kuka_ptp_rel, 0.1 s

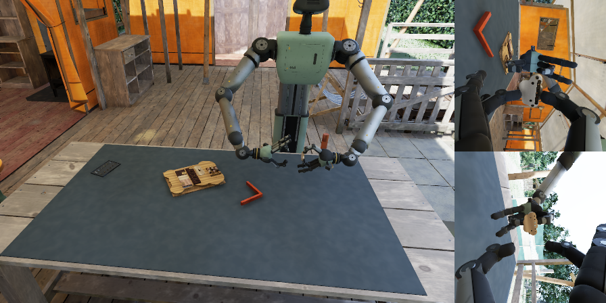R joints 42 39 -73 66 -29 60 27, 531 -69 203, 1 100 -3, 0 3 100, 45, tips 0 -32 129, 23 102 129, 0 30 131, -23 101 131. L joints 46 35 -89 69 -2 56 -135, 520 3 201, -1 -100 0, 0 0 100, 28, tips 0 25 129, 23 -78 145, 0 -21 131, -23 -77 145. Torso joints 871. Base. Camera 1812 -234 987, -85 -10 -52, -11 99 0

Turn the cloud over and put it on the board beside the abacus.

R: PTP_REL {A1 0.06, A2 -0.71, A3 -0.05, A4 0.27, A5 -0.01, A6 -1.01, A7 0.08}
R: GRIP(45.2)
L: GRIP(13.1)
